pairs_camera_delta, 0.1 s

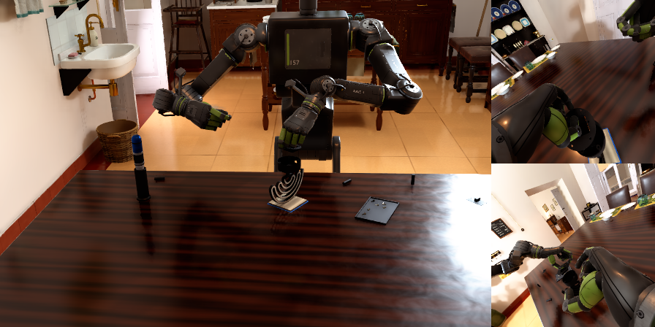R -49 -149 1709, 92 19 34, 28 29 -92, 28, tips 15 16 109, 16 76 107, 6 44 73, -10 40 65, -21 39 58. L 122 -43 1660, -24 88 41, 53 -23 82, 4, tips 17 -33 106, 18 -61 108, 6 -44 66, -10 -42 59, -22 -40 54. Base. Camera 828, -4 -92 -40

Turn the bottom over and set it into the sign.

R: position x=-39 y=+4 z=+24 rotation rx=-7.4 ry=-8.6 rz=+6.6 grip=-7 thumb thumb_x=+1 thumb_y=+4 thumb_z=-2 index index_x=+1 index_y=-4 index_z=-2 middle middle_x=+0 middle_y=+0 middle_z=-3 ring ring_x=+0 ring_y=+0 ring_z=-3 little little_x=+1 little_y=+1 little_z=-2 | L: position x=-5 y=+13 z=+11 rotation rx=-3.2 ry=+5.0 rz=-1.1 grip=-4 thumb thumb_x=+0 thumb_y=-2 thumb_z=-1 index index_x=+0 index_y=+2 index_z=-1 middle middle_x=+0 middle_y=+0 middle_z=+1 ring ring_x=+0 ring_y=+0 ring_z=+0 little little_x=+0 little_y=+0 little_z=+0
